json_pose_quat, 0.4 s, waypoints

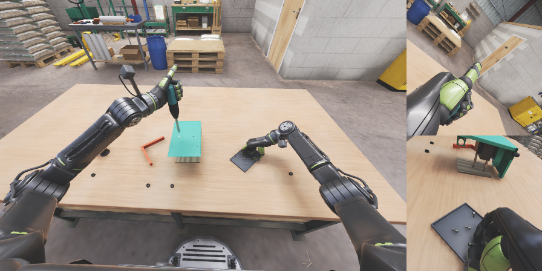R 513 -218 762, -31 14 -94, 41 91 0, 7, tips 17 31 106, 18 63 108, 6 44 74, -10 40 66, -21 39 60. L 565 67 1119, 30 -95 -9, -95 -30 3, 0, tips 65 -96 80, 22 -36 67, 5 -34 71, -11 -35 73, -28 -41 77. Base. Head 2 47. Camera 104 3 1366, 68 2 -73, 3 -100 0
{"right": {"position": [0.513, -0.218, 0.762], "rotation": [0.168, -0.205, -0.964, -0.038], "gripper": 0.007, "thumb": [0.017, 0.031, 0.106], "index": [0.018, 0.063, 0.108], "middle": [0.006, 0.044, 0.074], "ring": [-0.010, 0.040, 0.066], "little": [-0.021, 0.039, 0.060]}, "left": {"position": [0.565, 0.067, 1.119], "rotation": [0.406, 0.603, -0.428, 0.537], "gripper": 0.000, "thumb": [0.065, -0.096, 0.080], "index": [0.022, -0.036, 0.067], "middle": [0.005, -0.034, 0.071], "ring": [-0.011, -0.035, 0.073], "little": [-0.028, -0.041, 0.077]}, "base": [0.000, 0.000, 0.000], "head": [0.034, 0.819]}

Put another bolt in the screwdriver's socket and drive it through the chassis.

{"right": {"position": [0.513, -0.218, 0.755], "thumb": [0.018, 0.031, 0.106], "index": [0.018, 0.062, 0.108], "little": [-0.021, 0.039, 0.059]}, "left": {"position": [0.564, 0.067, 1.119], "rotation": [0.404, 0.605, -0.430, 0.535], "index": [0.022, -0.038, 0.062], "middle": [0.005, -0.037, 0.065], "ring": [-0.011, -0.036, 0.068], "little": [-0.028, -0.041, 0.076]}}
